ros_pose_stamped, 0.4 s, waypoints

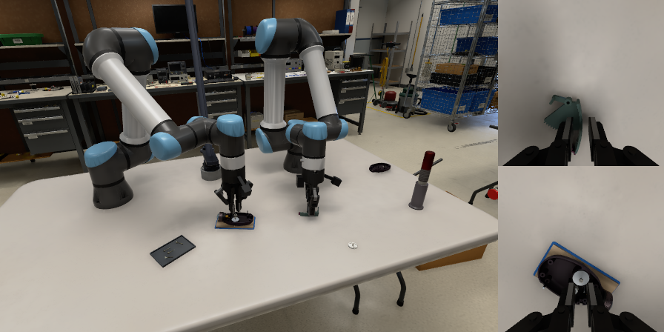R 406 12 86, -2 -1 -100, 20 -98 0, 13. L 439 277 35, 13 -6 -99, 94 -31 15, 18. Camera 1144 -149 581, -87 25 -43, 30 95 -4
right_pose: {position: {x: 0.4060, y: 0.0120, z: 0.0856}, orientation: {x: 0.995, y: 0.103, z: -0.010, w: 0.003}}
right_gripper: {position: 0.0130}
left_pose: {position: {x: 0.4386, y: 0.2768, z: 0.0350}, orientation: {x: 0.810, y: 0.582, z: 0.038, w: 0.062}}
left_gripper: {position: 0.0176}

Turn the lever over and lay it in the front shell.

left_pose: {position: {x: 0.4388, y: 0.2769, z: 0.0349}, orientation: {x: 0.810, y: 0.582, z: 0.040, w: 0.058}}
left_gripper: {position: 0.0000}
